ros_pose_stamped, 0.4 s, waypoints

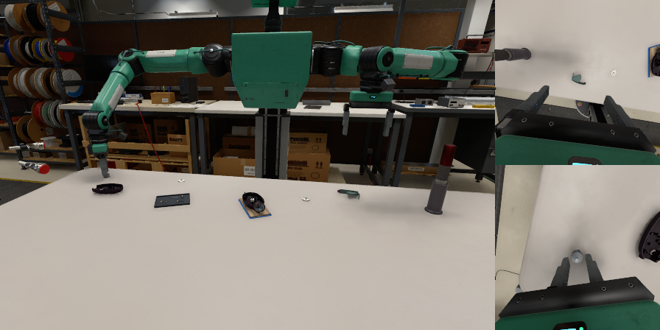R 381 -656 791, 0 0 -100, 84 55 0, 32. L 432 329 1002, 0 0 -100, 0 -100 0, 110. Base. Camera 1291 103 1170, -93 -16 -33, -17 99 0
right_pose: {position: {x: 0.3807, y: -0.6561, z: 0.7905}, orientation: {x: -0.474, y: -0.880, z: 0.000, w: 0.000}}
right_gripper: {position: 0.0319}
left_pose: {position: {x: 0.4315, y: 0.3292, z: 1.0016}, orientation: {x: -1.000, y: -0.001, z: -0.001, w: 0.001}}
left_gripper: {position: 0.1100}
base: {forward: 0.0000, left: 0.0000, turn_left: 0.000}

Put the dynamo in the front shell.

right_pose: {position: {x: 0.3796, y: -0.6557, z: 0.7796}, orientation: {x: -0.470, y: -0.883, z: 0.001, w: -0.001}}
left_pose: {position: {x: 0.4318, y: 0.3296, z: 1.0017}, orientation: {x: -1.000, y: -0.001, z: 0.000, w: 0.000}}
base: {forward: -0.0004, left: 0.0003, turn_left: 0.000}
